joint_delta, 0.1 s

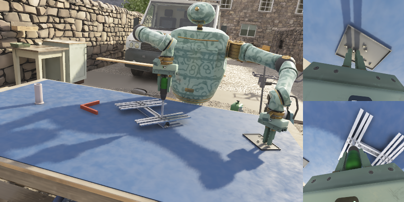R joints 112 11 -105 67 -104 95 24, 596 -51 187, 3 5 -100, 2 -100 -5, 34. L joints 93 56 -106 70 -109 79 -52, 549 446 20, 0 0 -100, -69 -72 0, 11. Torso joints 258. Base. Camera 1591 231 457, -90 -31 -31, -35 93 9

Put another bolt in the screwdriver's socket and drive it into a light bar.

R501495497494500504498490 L497498501496501497499500 B500500500
